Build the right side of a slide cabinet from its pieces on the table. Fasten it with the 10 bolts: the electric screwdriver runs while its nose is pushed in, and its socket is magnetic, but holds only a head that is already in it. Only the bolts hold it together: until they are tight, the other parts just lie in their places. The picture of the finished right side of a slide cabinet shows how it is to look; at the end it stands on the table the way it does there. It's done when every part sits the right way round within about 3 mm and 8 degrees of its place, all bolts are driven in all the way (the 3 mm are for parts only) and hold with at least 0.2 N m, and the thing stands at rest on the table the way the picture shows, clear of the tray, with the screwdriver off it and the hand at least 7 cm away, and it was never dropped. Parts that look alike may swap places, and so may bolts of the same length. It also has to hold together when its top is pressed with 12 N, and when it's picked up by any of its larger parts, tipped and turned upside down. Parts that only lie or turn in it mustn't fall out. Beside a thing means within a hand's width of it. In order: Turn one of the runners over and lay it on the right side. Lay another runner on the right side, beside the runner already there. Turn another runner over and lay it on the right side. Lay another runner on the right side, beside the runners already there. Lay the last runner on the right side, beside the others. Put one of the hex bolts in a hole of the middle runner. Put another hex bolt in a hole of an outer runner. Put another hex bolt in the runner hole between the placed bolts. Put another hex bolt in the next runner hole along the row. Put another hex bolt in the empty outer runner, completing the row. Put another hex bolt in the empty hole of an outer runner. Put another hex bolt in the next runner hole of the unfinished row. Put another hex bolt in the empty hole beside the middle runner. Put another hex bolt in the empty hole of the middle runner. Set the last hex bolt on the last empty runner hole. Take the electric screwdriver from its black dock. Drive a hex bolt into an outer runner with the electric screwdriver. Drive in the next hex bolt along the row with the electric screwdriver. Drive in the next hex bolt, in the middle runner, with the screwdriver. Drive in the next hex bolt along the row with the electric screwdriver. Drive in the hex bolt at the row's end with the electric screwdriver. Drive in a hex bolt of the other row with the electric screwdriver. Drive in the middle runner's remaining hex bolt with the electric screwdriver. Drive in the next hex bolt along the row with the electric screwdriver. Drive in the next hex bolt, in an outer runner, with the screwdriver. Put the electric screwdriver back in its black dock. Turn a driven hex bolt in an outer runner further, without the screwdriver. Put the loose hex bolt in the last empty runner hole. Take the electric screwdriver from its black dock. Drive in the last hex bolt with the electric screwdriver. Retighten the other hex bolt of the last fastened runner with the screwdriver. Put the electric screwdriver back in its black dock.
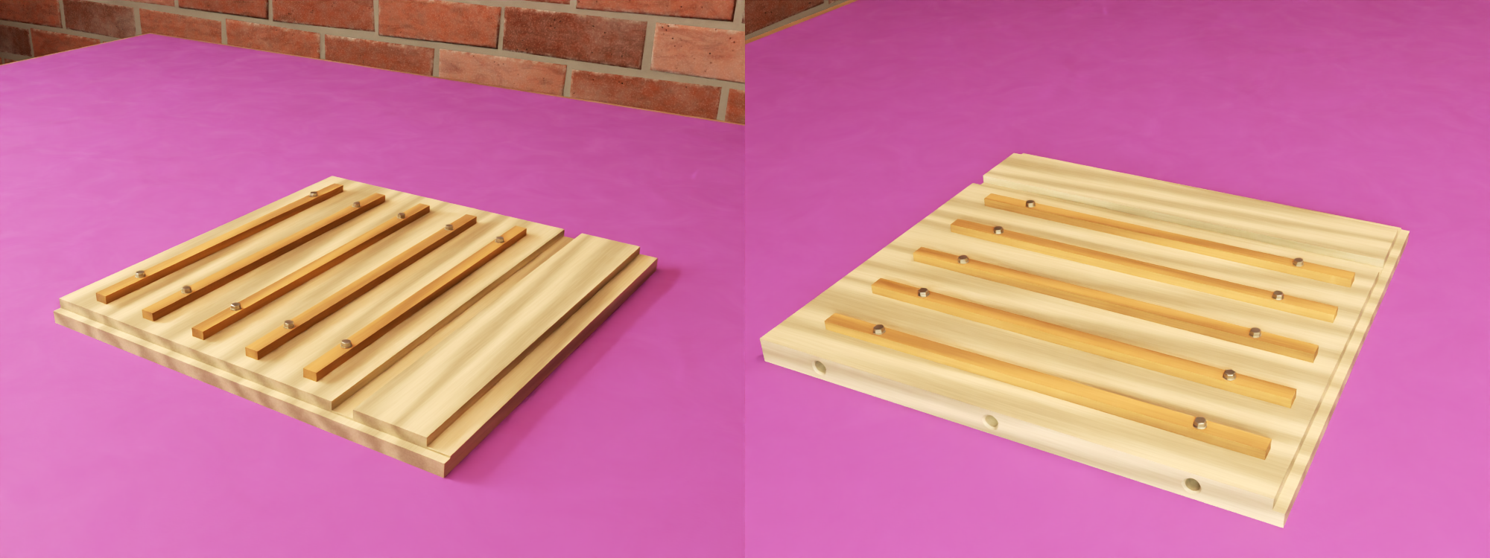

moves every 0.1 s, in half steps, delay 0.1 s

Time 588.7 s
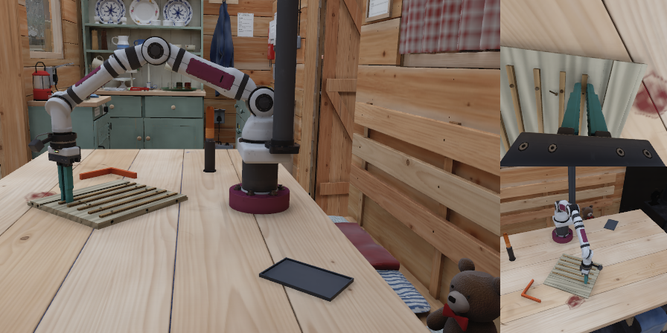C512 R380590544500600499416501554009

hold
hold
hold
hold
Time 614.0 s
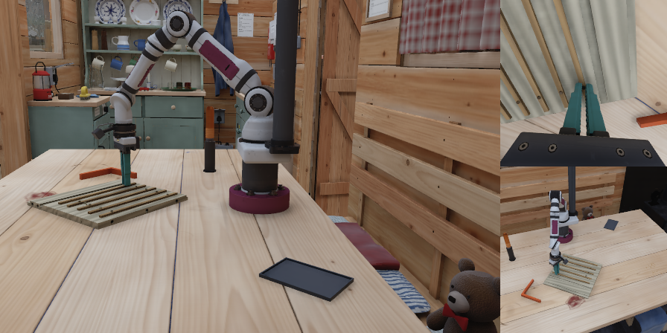C512 R408589587500600499441501580006

hold
hold
hold
hold
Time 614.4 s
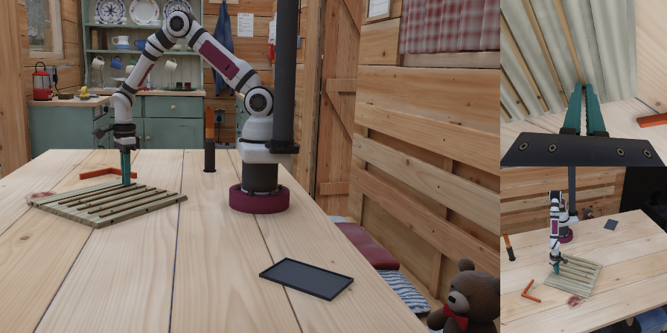C512 R408589587500600499441501580006

hold
hold
R500504500
hold
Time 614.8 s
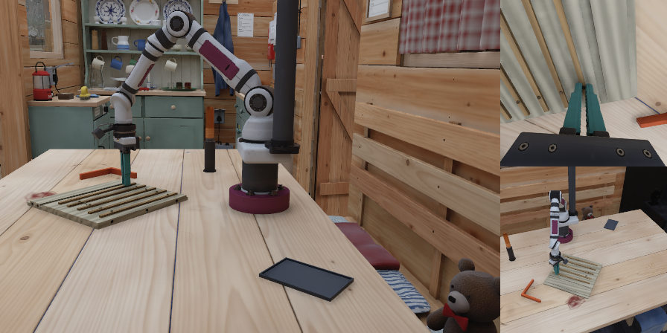C512 R408589587500600499441501580006

R499506503
R499508503
R499510503501498502500
R501510502501492502500
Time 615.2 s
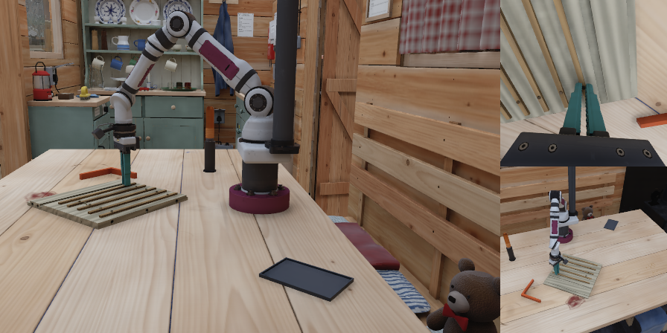C512 R408589587500600499441501580006

R501510502500488500500
R501510502500486500500
R500510500500484500500
R500510500501484502500
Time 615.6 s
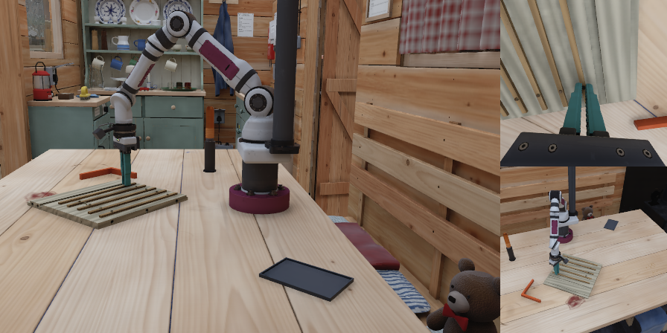C512 R408589587500600499435501576006

R500508500500484500500
R500508500500484500500
R501508502500484500500
R501508502500484500500
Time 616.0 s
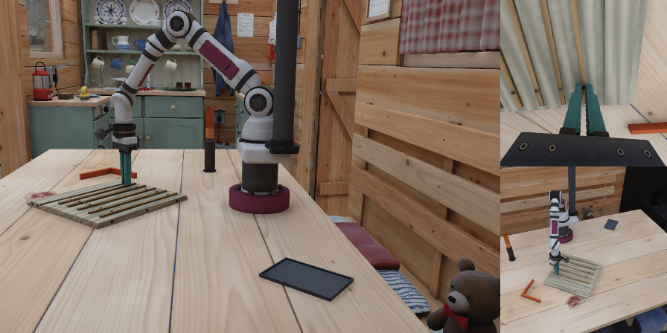C512 R408589587500600499428501569006

R501508502500486500500
R500510500501486502500
R500510500501484502500
R501510502500484500500
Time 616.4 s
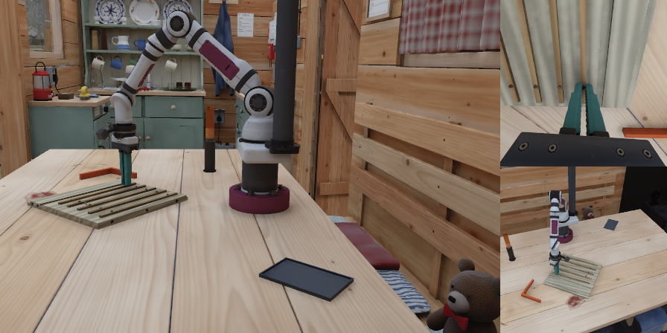C512 R408589587500600499421501561006

R501510502500484500500
R501510502500484500500
R501510502502486499500
hold
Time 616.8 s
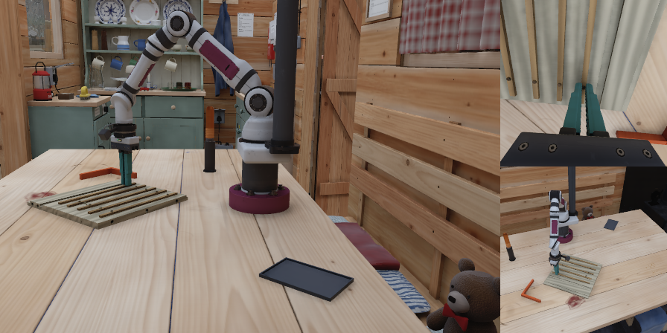C512 R408589587500600498414501551006

hold
hold
hold
R501510502500498500514
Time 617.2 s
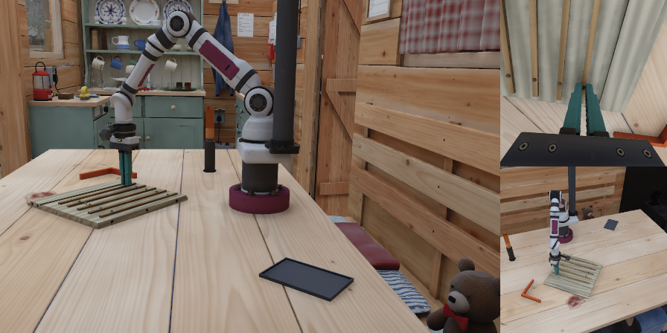C512 R408589587500600499413501549006

R501510502500498500507
R502510499500500500500
hold
R500500500
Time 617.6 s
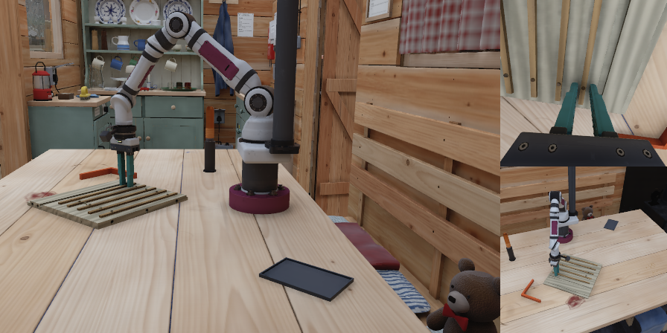C512 R408590587500600499413501549018

hold
hold
R500498500500508500500
R502496499500520500500
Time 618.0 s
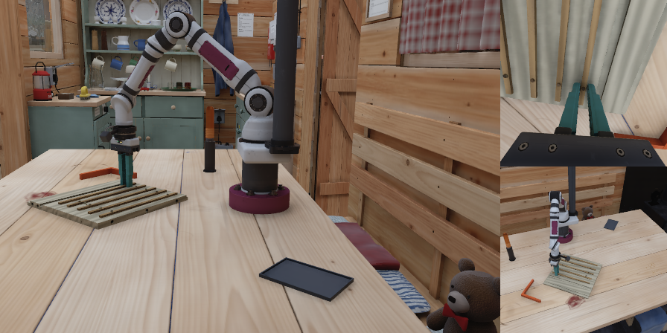C512 R408590587500600499413500549013

R502494499500534500500
R500494500500544500500
R498494501500544500500
R498496501500534500500
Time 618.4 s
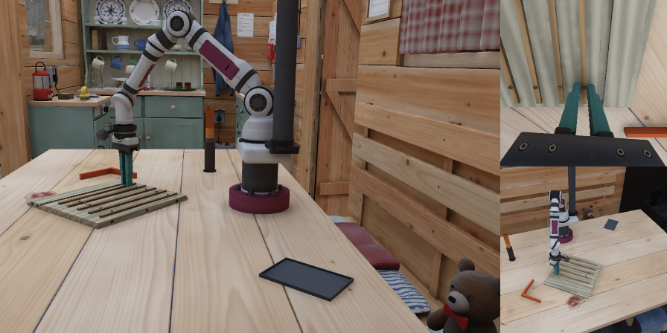C512 R408589587500600499426500567013

R500498500500520500500
hold
hold
hold
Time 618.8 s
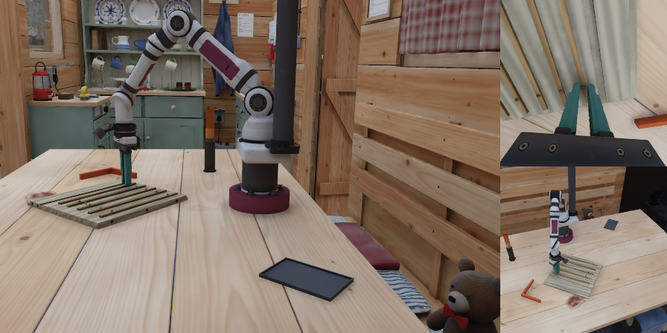C512 R408589587499600499438500578013

hold
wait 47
R498498501
hold
R500500500500500500487
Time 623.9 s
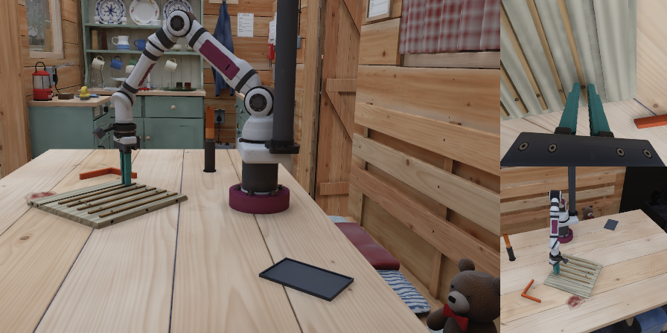C512 R408589587499600499438500578013

hold
hold
hold
hold
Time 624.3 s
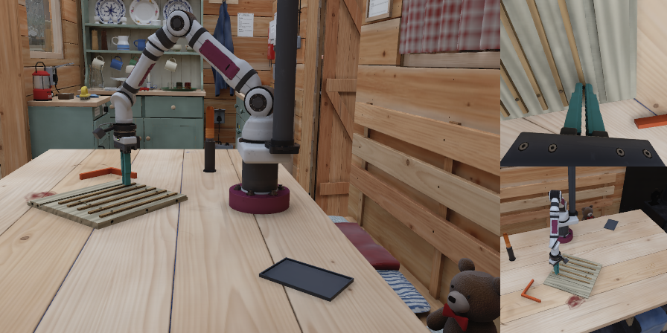C512 R408589587500600499438501578005

hold
hold
hold
hold
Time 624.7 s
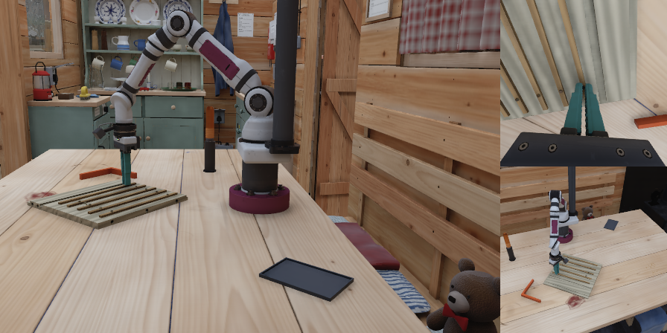C512 R408589587500600499438501578005

hold
hold
hold
R500502500
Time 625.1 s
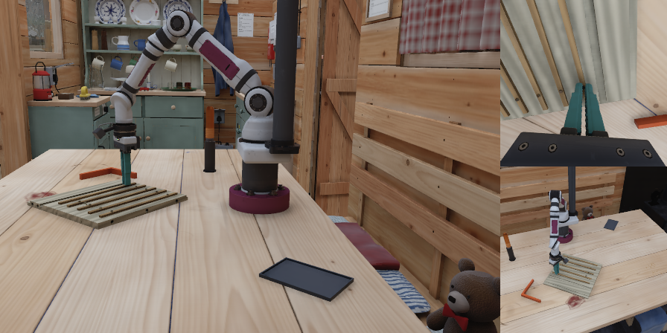C512 R408589587500600499438501578005

R500504500
R500506500
R498508501
R497510499
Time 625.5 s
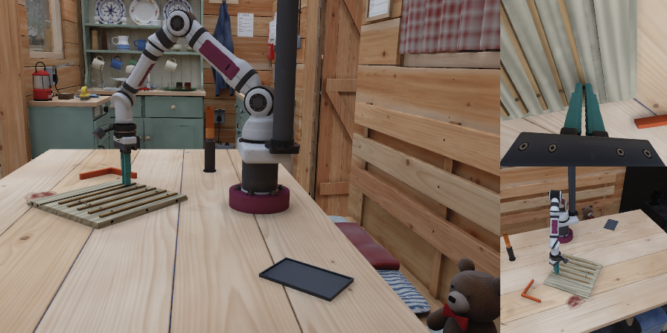C512 R408589587499600499438500578005

R498512501
R498514501500496500500
R498514501500490500500
R498514501501486502500
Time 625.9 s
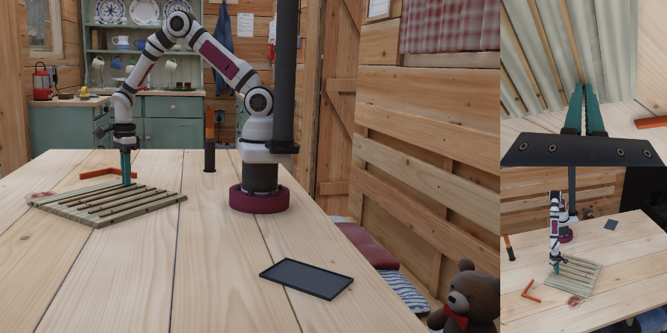C512 R408589587500600499436501577005

R500514500501484502500
R500514500501484502500
R500514500500484500500
R500514500500484500500
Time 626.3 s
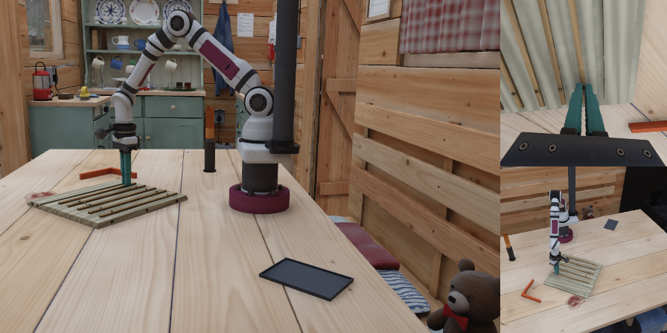C512 R408589587499600499429500570005

R500512500500484500500
R500512500500484500500
R500512500500484500500
R500512500500484500500
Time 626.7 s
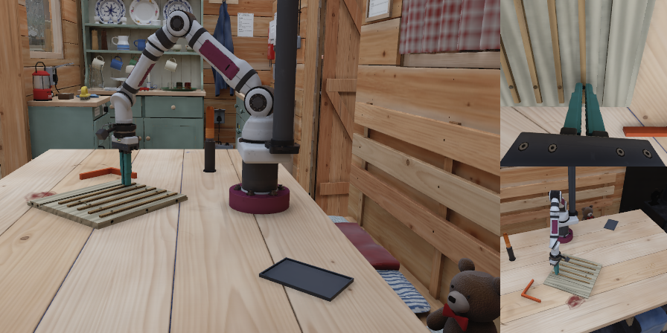C512 R408589587500600499422500562005

R500512500500484500500
R500512500500484500500
R500512500500484500500
R501512502500484500500
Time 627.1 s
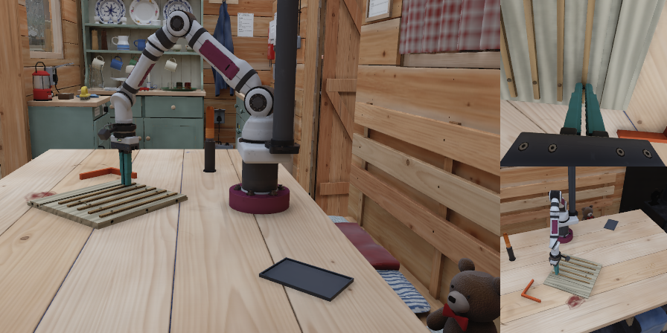C512 R408589587500600499416500554005

R501512502500484500500
R501512502500488500500
hold
hold
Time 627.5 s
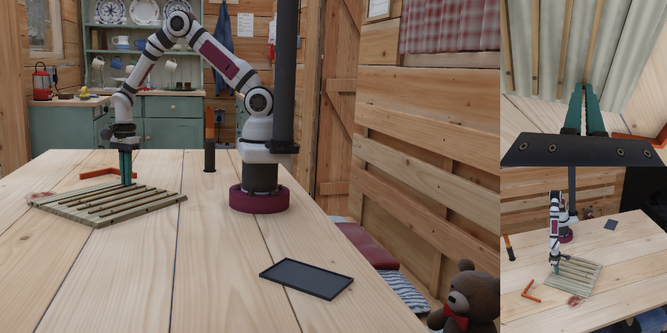C512 R408589587500600499411501546005

hold
hold
R501512502500500500514
R501512502500500500508
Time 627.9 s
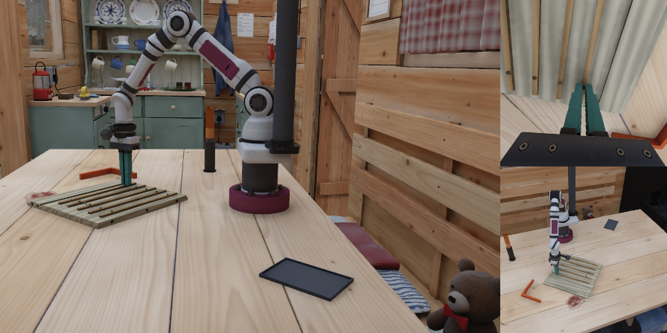C512 R408589587500600498411501546008

hold
hold
hold
R500500500
